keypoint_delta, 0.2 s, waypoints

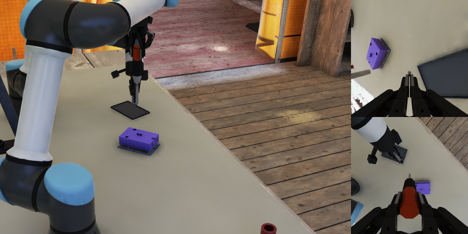R -117 558 1619, 0 100 1, 90 0 -43, 32. L -133 794 1711, 6 81 -59, -26 58 77, 2. Camera 876, 2 45 89, 100 -4 0

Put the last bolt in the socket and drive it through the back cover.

R500499500509500496491500504 L501506500500487481502491491
